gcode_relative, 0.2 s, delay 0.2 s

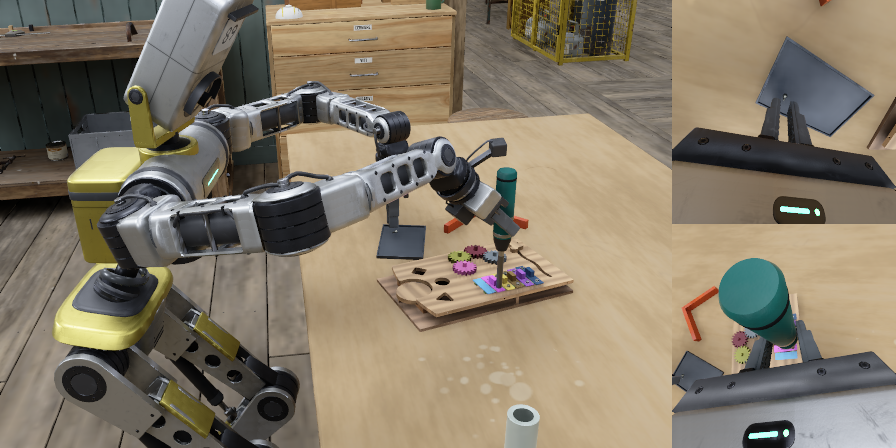R 623 -46 162, 62 36 -70, 50 -87 0, 33. L 430 233 35, 0 0 -100, 20 -98 0, 12. Base. Camera 447 -1137 691, -9 90 -43, 100 8 -4

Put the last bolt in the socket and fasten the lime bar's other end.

T1 G91 G1 X0.5 Y0.8 Z0.6 A0.0 B0.0 C0.0 S1.4
T2 G91 G1 X-0.5 Y-0.2 Z-2.9
